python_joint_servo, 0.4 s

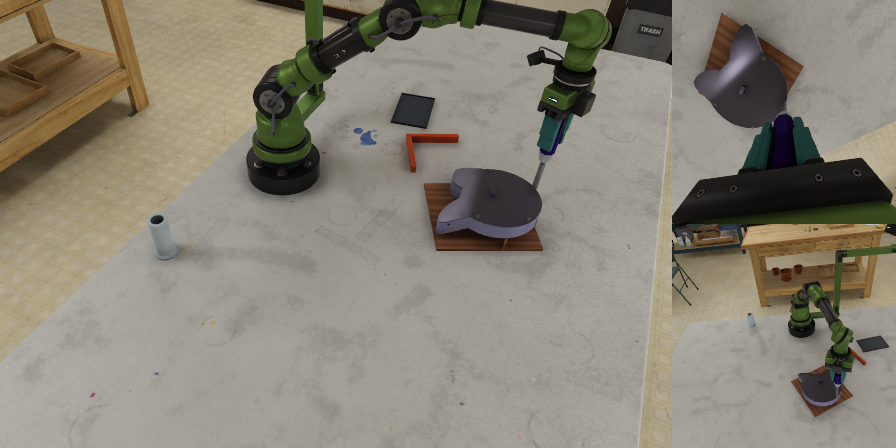R joints -12 46 1 48 -33 103 3, 542 120 198, 1 0 -100, 38 92 0, 28. Camera 542 -841 811, -31 64 -70, 90 44 1
arm.servo_j([-0.211, 0.804, 0.016, 0.844, -0.573, 1.796, 0.052])
arm.gripper.move(0.028)

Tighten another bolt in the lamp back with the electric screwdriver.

arm.servo_j([-0.212, 0.808, 0.014, 0.834, -0.577, 1.809, 0.047])
arm.gripper.move(0.000)
